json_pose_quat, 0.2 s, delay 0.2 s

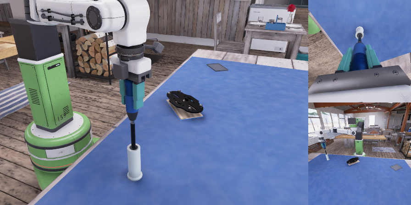R 726 -415 265, -1 0 -100, 97 -24 -1, 34. Base. Camera 1021 -912 557, -37 81 -46, 91 42 0
{"arm": {"position": [0.726, -0.415, 0.265], "rotation": [0.003, -0.789, -0.615, 0.001], "gripper": 0.034}, "base": [0.000, 0.000, 0.000]}

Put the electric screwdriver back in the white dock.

{"arm": {"position": [0.727, -0.415, 0.201], "rotation": [0.001, -0.789, -0.615, 0.001], "gripper": 0.000}}
